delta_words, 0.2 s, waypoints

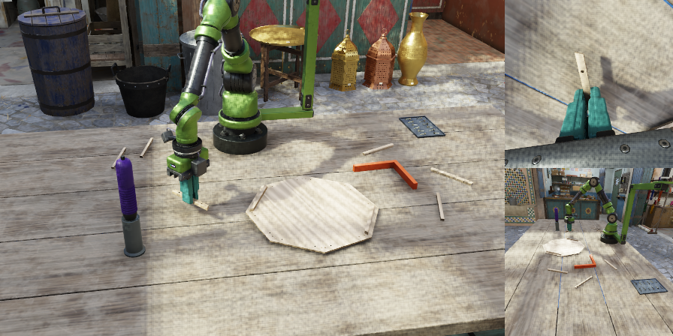R -148 716 1105, 0 100 0, 63 0 77, 8. Camera 1527, 0 50 87, 100 -1 0

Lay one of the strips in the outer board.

R right 36 up 14 near 12 cw 5 close 7
